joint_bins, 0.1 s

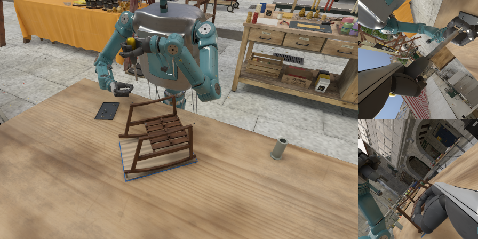R joints 40 33 -50 104 127 -23 9, 462 33 172, -34 94 9, 94 34 1, 0, tips 18 41 105, 19 52 107, 6 44 66. L joints 57 24 -19 123 81 -60 -97, 518 32 376, 82 -57 -5, 57 82 1, 0, tips 35 -63 103, 19 -36 70, 5 -35 69. Torso joints 217. Base. Camera 1086 590 678, -68 -34 -65, -46 89 1

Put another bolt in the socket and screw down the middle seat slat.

148 123 124 106 126 90 120 0 128 127 128 128 129 128 128 127 129 132 131 131 121 130 126 126 0 128 128 128 128 128 128 128 128 128 128 128 128 128
